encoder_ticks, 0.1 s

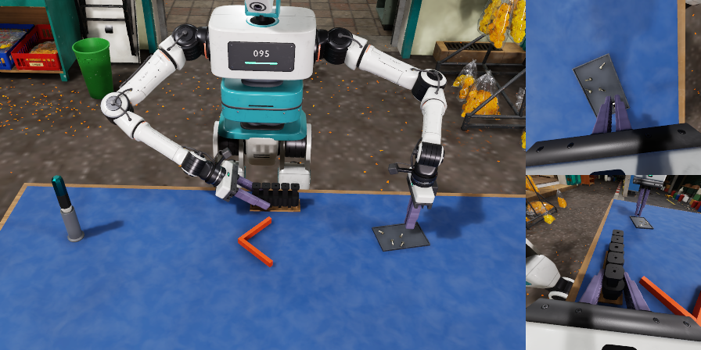R joints 56 44 -92 103 -69 28 -63, 374 25 27, -2 84 -55, 100 2 0, 41. L joints 59 66 -68 82 -100 82 -77, 467 463 39, 0 -1 -100, -100 2 0, 8. Torso joints 342. Base. Camera 1529 54 1082, -77 -2 -64, -4 100 1
2685,2543,998,3225,1263,2362,1326,41,2723,2803,1278,2981,908,2986,1171,8,342,0,0,2048

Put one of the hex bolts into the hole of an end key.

2685,2544,998,3225,1261,2361,1326,1,2740,2803,1295,2987,952,3026,1159,4,342,0,0,2048
